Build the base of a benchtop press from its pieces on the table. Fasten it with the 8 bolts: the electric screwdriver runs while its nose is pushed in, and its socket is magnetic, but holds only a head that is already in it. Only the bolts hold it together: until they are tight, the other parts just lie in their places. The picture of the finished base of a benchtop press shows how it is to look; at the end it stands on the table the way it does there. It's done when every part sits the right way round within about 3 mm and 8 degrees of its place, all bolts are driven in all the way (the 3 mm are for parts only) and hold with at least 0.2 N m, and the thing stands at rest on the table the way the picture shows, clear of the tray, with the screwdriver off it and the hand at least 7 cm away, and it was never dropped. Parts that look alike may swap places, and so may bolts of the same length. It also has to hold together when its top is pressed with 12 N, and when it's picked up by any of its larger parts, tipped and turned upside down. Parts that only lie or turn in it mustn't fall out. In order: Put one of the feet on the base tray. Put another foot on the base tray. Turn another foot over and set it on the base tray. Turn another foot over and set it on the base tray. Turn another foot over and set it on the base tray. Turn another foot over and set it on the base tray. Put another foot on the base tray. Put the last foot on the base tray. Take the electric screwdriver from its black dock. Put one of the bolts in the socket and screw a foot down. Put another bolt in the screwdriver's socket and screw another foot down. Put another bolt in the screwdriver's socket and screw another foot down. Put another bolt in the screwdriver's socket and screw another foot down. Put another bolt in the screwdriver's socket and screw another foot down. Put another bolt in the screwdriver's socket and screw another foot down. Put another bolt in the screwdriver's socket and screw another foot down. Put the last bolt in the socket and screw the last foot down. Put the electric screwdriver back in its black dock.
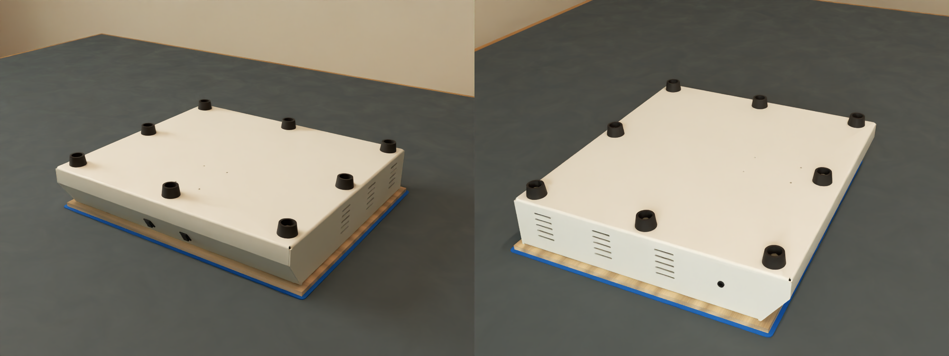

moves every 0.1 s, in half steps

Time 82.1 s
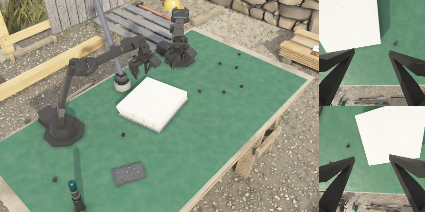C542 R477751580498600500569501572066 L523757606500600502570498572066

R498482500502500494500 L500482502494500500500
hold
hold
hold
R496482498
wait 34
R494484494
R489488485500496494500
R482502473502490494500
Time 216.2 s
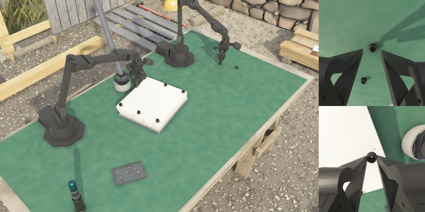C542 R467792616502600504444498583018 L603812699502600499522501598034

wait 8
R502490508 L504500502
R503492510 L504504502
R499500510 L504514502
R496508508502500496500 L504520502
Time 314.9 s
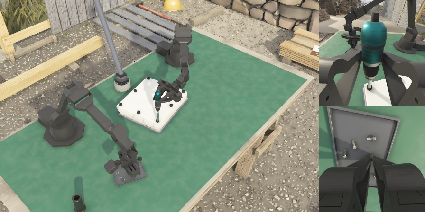C542 R465817475504600498547496412002 L494767549429523434431497573031

L490470499494502502500
hold
hold
hold
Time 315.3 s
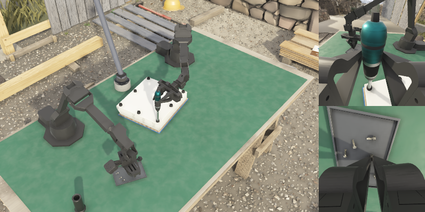C542 R465817475504600498547496412002 L494767549429523434431497573031

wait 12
R498494496 L492472500
R502480492498502496500 L492478502
R507460488496500494500 L492488502496502502500
R510440495501500490500 L492504504500502500500
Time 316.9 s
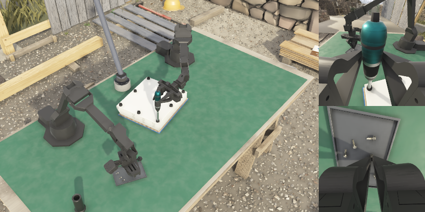C542 R465817475504600499547497412002 L494767549429523434432498573031

R512422503507498486500 L492522504502500498500
R521400519519496475500 L492528504504500498500
R526386540532494466500
R528384568545490456500
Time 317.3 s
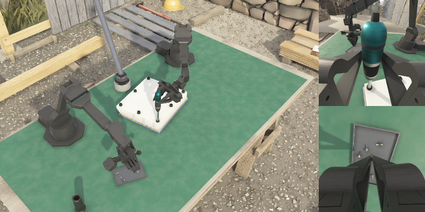C542 R466809481512598514551506414002 L495768549429523433431497572031

R529384594553486447500 L490522503
R530388612556486439500
R531394622554486435500
R535396626550490431500
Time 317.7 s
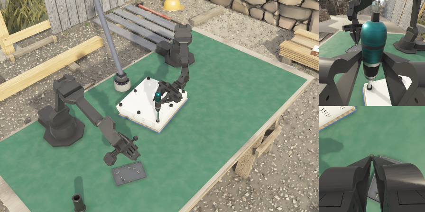C542 R471795499537582544562514422002 L495768549429523433431497572031

R539396628546494431500
R539398628544498430500
R539400628542502430500 L490522503
R539404630540504432500
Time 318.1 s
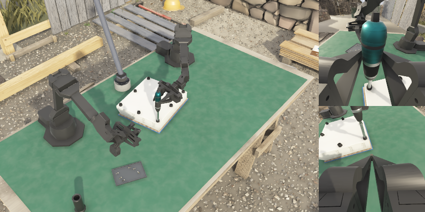C542 R476783518560551562568510427002 L495768549429523433431497572031

R535408626538504436500
R529414616535506444500 L490522503
R524422602531506450500
R518434577524504461500
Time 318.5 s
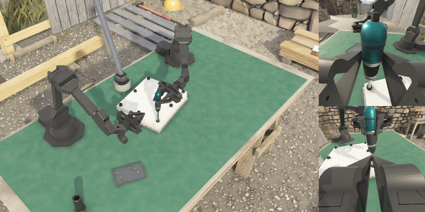C542 R481774536571520567568504427002 L495768549429523433431497572031

R511448553516504471500 L490522503
R504460530
R501468516 L490522503
hold
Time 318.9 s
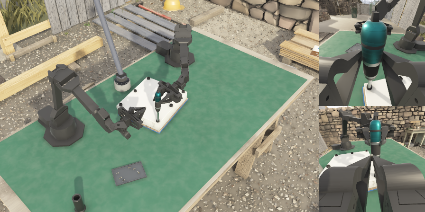C542 R482771540574511567567503426002 L495768549429523433431497572031

L490522503
hold
L490522503
hold
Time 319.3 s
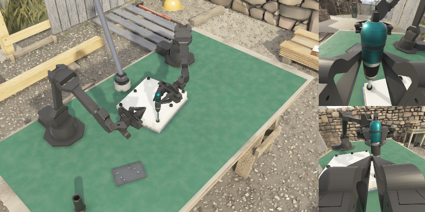C542 R482771540574511567567503426002 L495769549429523433431497572031

L490522503
hold
L490522503
hold
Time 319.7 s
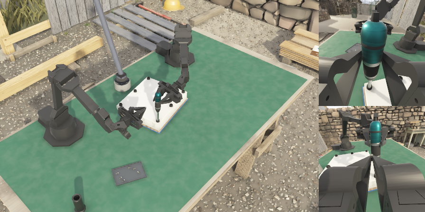C542 R482771541574511567567503426002 L495769549429523433431497572031

L490522503
hold
L490522503
hold
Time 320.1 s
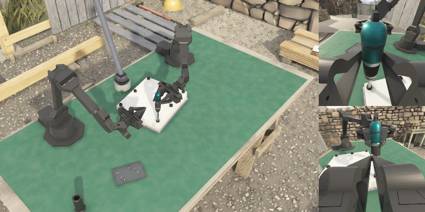C542 R482771541574511567567503426002 L495769548429523433431497572031

hold
hold
hold
hold
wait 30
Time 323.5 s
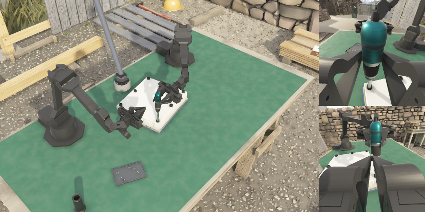C542 R482771541574511567567504426002 L495769548429523433431497572031

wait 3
L494510504
L500494502500500498500
R500478504 L502472502496500500500
L504446500492500502500
R501474510498500492500 L504422502488500501500
R503470520 L504402502484498503500
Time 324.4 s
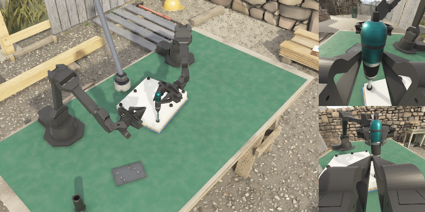C542 R482771541574510567567503426002 L495768549429523433431497572031

R508464543497500490500 L504384504480498505500
R514458569497500488500 L506366506478498507500
R521456595497500486500 L506346508476498507500
R523458616499500486500 L507328510474498506500
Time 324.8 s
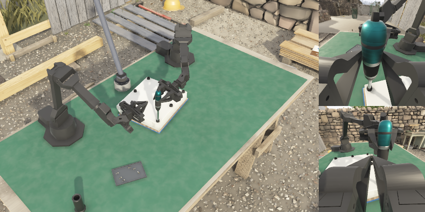C542 R485768551574508566566500425002 L495764548429521433431497572031

R529464626 L511332517
R535470628500498492500 L519360525482498503500
R535476630502498494500 L532370538
R535476630 L545366553488496501500
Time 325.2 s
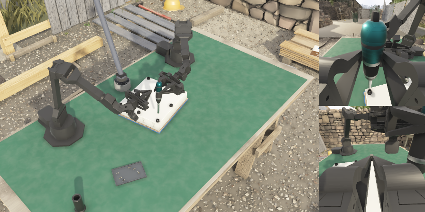C542 R490767571574507567567499426002 L497753551429518432431499572031

R534478632502498494500 L550364573490496501500
R536482632502498496500 L547362589490496499500
R534488632502498498500 L536364604492498500500
R535492630504500500500 L523370618
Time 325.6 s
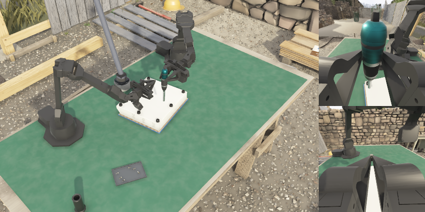C542 R495767591573507568568500427002 L503741562430520431429499571031

R529496618504500502500 L513374627492502500500
R526498604504502504500 L506378633490502499500
R519496579 L498382638490504499500
R515492553502502500500 L492390642488504499500
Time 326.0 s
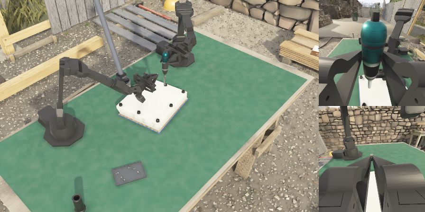C542 R498770607573510568568503427002 L504729581429521432431500572031

R512488531 L480404643490508499500
R509482515 L464422642492512500500
R508478508502500496500 L453446627494514500500
L446470609498516502500
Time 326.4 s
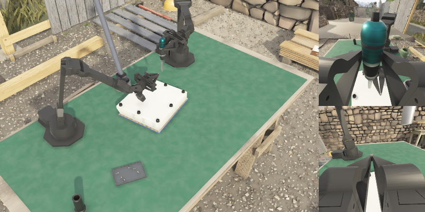C542 R498771609573511567567504426002 L500722600426521436435501576031

L447496577502514502500
L461518544504510502500
L481520521
R504476508 L495508510498502502500
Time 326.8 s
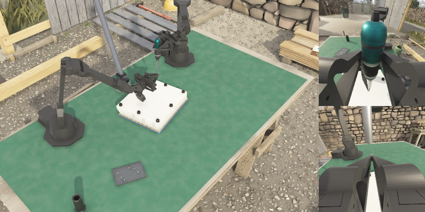C542 R498771609573511567567504426002 L494729606423524441439498579031

L502494504
hold
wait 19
R504476506 L504478500
R502474504 L504478496
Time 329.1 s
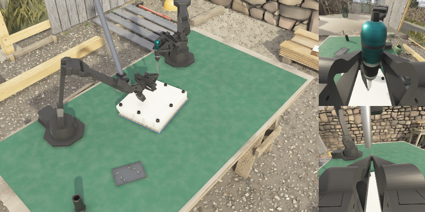C542 R498771609573511567567504426002 L494730606422524442440498580031

R502472502 L506480494
L508488498
R502470500 L508494502
L504498504
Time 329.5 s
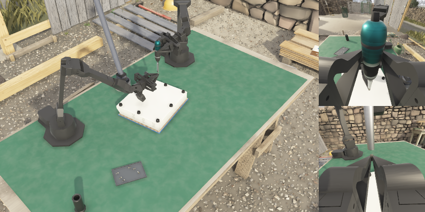C542 R498771609573512568568504427002 L495731606422524442440498580031

L502498506
L500490504
R504466500504502492500 L500488502
R504458500505502490500 L500494500496498500500
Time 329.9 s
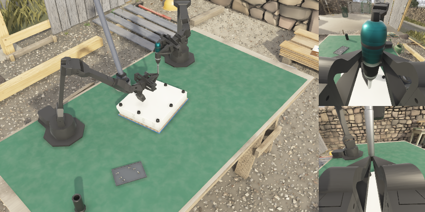C542 R498771609573512568568504427002 L495734606423525442439497580031

R504450500507500488500 L500506498498498500500
R504444502 L498518500504500498500
R504440504509500486500 L498526500506500498500
R504438504 L496528500506502496500
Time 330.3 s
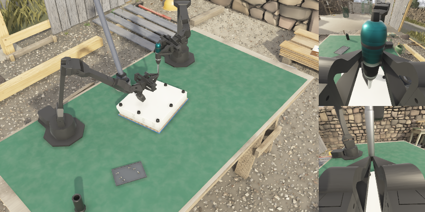C542 R498772609573512567567504426002 L495735606423524441439497579031

R504440504509500486500 L498520500502502496500
R502450502507500490500 L496498502498500500500
R502454502 L496486504496500502500
R502454504507500490505
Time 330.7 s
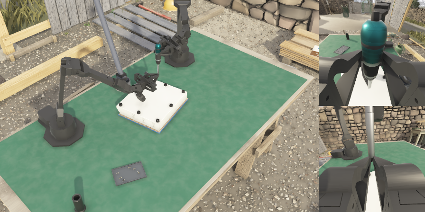C542 R498772609573512567567504426003 L495735606423524441438497579031

hold
R502452504
hold
hold
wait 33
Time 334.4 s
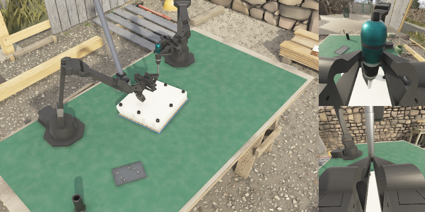C542 R498772609573512567567504426002 L495735606423524441438497579031

R502452504507498488515
R502454504 L496492504
R502458500505500490500 L496492504
R504464494504502492500 L496492504
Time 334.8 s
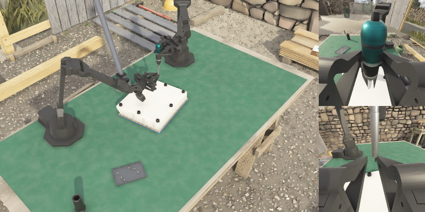C542 R498772610573512568568504427017 L496735605424524440438498578031

R503468488 L498492502498500502500
R499466484502502492500 L500492502
R491464479 L500490500
R482464467 L500480498498500504500
R473466454500502492500 L500468498496500504500
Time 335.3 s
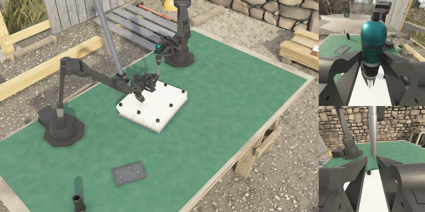C542 R497772608573512567567504426017 L496736605423524440438497578031

R465464438498500494500 L494458496494500504500
R460464422494500496500 L488448491490502503500
R456462401492500498500 L477446475486504503500
R451466385488502499500 L464448456484506503500
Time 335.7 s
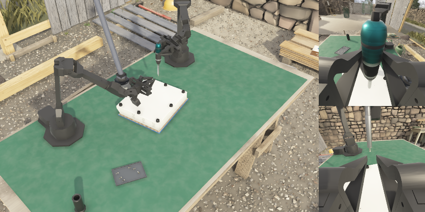C542 R491771597573515567567503426017 L495733604423524441438497579031

R447474373486504503500 L450460433486508503500
R448482367482506507503 L441476414488508503500
R450488365479508509500 L434496400490508503500
R452494365479510511500 L430512394490508503500
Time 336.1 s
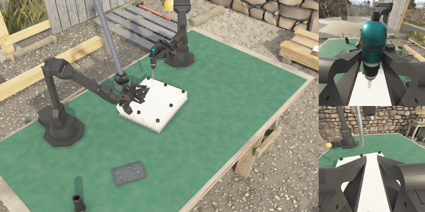C542 R483771577573525563565500424020 L488734592421522443442499581031

R454494365477510513500 L430522394492508504500
R456494363477512515500 L430530398
R456498363475512517500 L433536406492504504500
R456502361475512521500 L435538416494504504500
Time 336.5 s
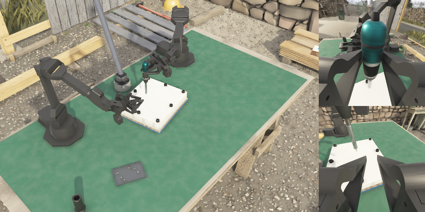C542 R476773556574540555560499420020 L478745575419522446444499583031

R458510359477512525500 L442534437
R460516359476512529500 L451530453496502504500
R460520359476512533500 L463526474496502502500
R462524362476512537500 L473522488498500502500
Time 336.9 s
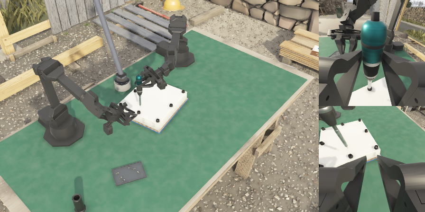C542 R469778534568558544554500416020 L470757566418524447445498584031

R460528361478512541500 L482506495
R460530361478512543500 L486492499
R458534361475512547500
R458536361473512549500
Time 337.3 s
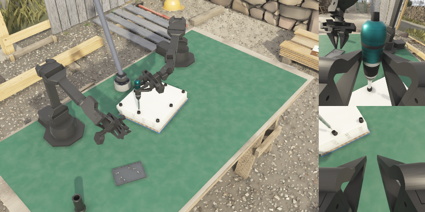C542 R461785514554578533548504412020 L469762565419525447445498584031

R458542361471514550500
R458546363471514550500
R461554370467514548500
R467558380467512546500
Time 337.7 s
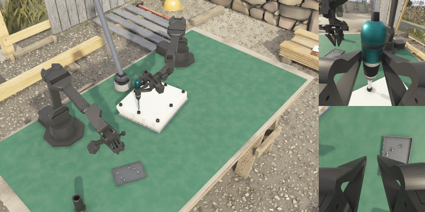C542 R454794494530594518540505408020 L468762565419525447445498583031

R474562398466508542500
R481564415468506534500
R487560443474500527500
R492552467481498517500
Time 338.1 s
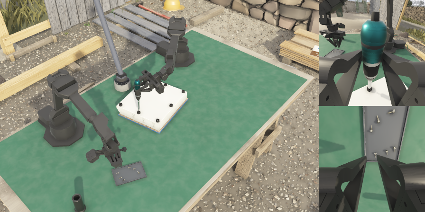C542 R449807480508600503535500406020 L468762565419525447445498583031

R499536484487496509500
R500522494
hold
R504502500498500500500
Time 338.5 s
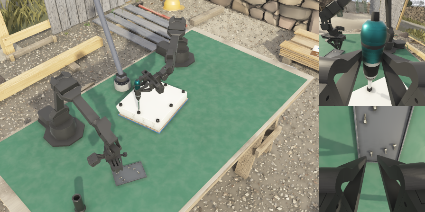C542 R448812478504600498536497407020 L468762565419525447445498583031

hold
hold
R506494500
hold
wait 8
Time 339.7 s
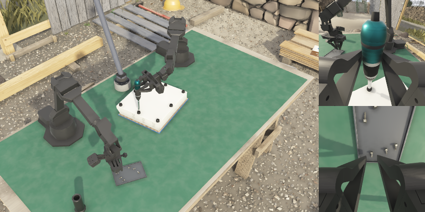C542 R447813479503600499536498407020 L468762565419525447445498583031

hold
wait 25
R506494500498500498495 L494470502
R506498500 L494474502
R504504498 L492480502
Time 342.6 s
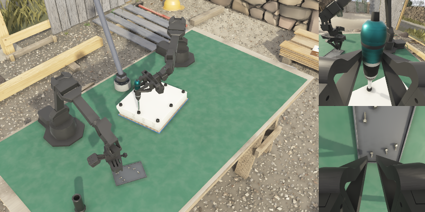C542 R448813478503600498536497407015 L468763565419525447445498584031

R500510496498498498495 L492486502
R498516496 L492488502
R498516496 L492486502
R498514494 L492482504
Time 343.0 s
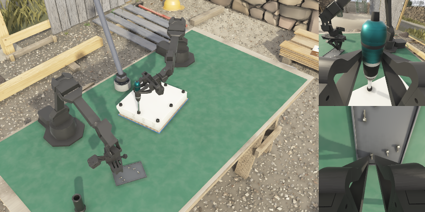C542 R448816478504600498537497407010 L468765565419524447445498583031

R498508494 L492478504
R498504494500502500497 L492476504494502504500
R498500496 L492476502
R498496496498502498497
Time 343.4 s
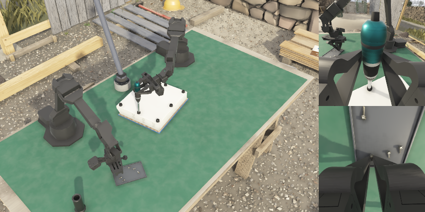C542 R447818478503600498537497407004 L468766565419524447445498584031

L492478502498500504500
hold
L492480502496500504500
hold
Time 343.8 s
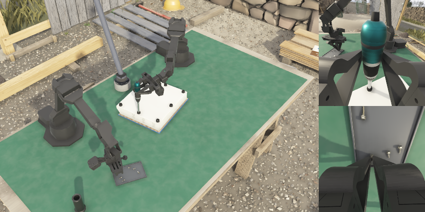C542 R447818478504600498537497407002 L468766565419524447445498583031

R498496496498502498505 L492482504
L492484504496502502500
L492486504494502500500
L492486504496502500500
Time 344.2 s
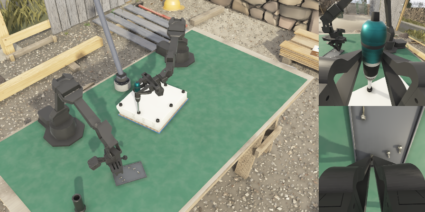C542 R447818478504600498537497407002 L468766565419523447445498583031

L492488504498502502500
L494488504
hold
hold
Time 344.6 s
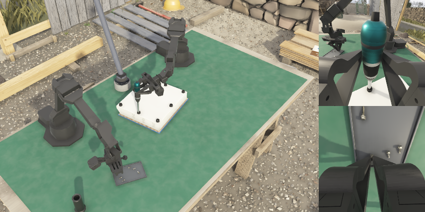C542 R447818478504600498537497407002 L468766565418523447445498584031

L494488504496502502500
hold
hold
hold
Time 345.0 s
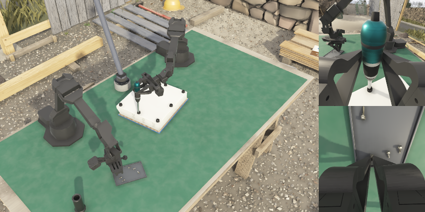C542 R447818478504600498537497407002 L468766565418523447445499584031

L494488504498500500500
hold
hold
hold
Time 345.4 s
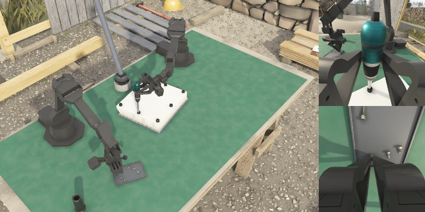C542 R447818478504600498537497407002 L468766565418523447445499584031

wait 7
L494476508496502502500
L493458512492502502500
L493450516490502501500
L493450516488502501500
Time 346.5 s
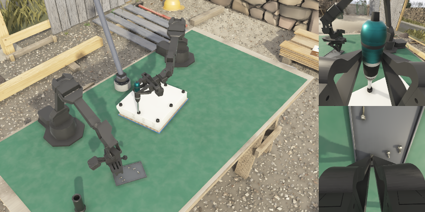C542 R447818478504600498537497407002 L468766565418522447445499584031

L497450512
L504450508492500504500
L506450506496498506500
L508450506498498508500
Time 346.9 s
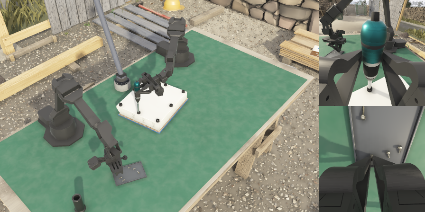C542 R447818478504600498537497407002 L468766566418522447446500584031

hold
L506450506494500506500
L504452506490500501500
hold
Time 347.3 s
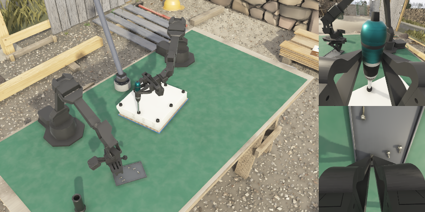C542 R447818478504600498537497407002 L468766566418522447445499584031

hold
L504452506492500502500
L504452506494500504500
L504452506496498504500
hold
